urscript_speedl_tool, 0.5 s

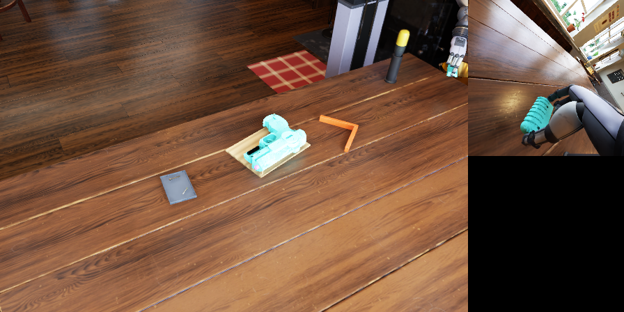R 827 798 1385, -4 100 -5, -41 -6 -91, 45, tips 13 -1 105, 13 75 106, 6 38 53, -8 36 47. Base. Camera 884, 1 67 74, 100 -1 0

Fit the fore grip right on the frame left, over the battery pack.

speedl(in_tool([0.001, 0.000, -0.001, 0.00, 0.00, 0.00]), a=5)
rq_move(158)
set_thumb([0.000, 0.000, 0.000])
set_index([0.000, 0.000, 0.000])
set_middle([0.000, 0.000, 0.000])
set_ring([0.000, 0.000, 0.000])
set_base([0.017, -0.113, 0.000])
